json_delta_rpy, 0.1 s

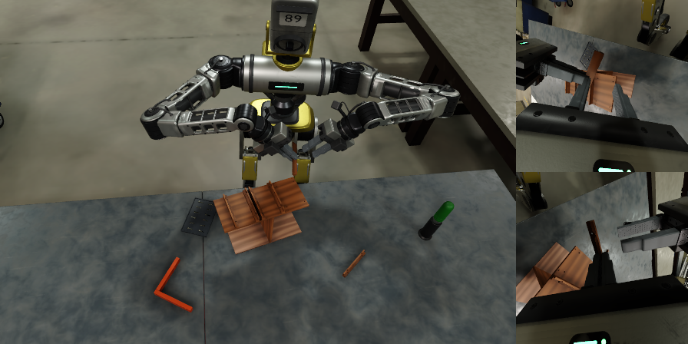R 346 24 1060, 1 70 -72, 4 72 70, 3. L 329 82 1071, 0 -67 -75, -18 73 -65, 40. Base. Camera 1067 -77 1880, -62 0 -78, -4 100 3

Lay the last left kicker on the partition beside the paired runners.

{"right": {"position": {"x": 3.5, "y": -0.5, "z": -1.5}, "rotation": {"roll": -2.5, "pitch": 3.1, "yaw": -4.7}, "grip": 0.00}, "left": {"position": {"x": 16.4, "y": 9.1, "z": -13.6}, "rotation": {"roll": 2.9, "pitch": 4.9, "yaw": 6.4}, "grip": 0.46}}
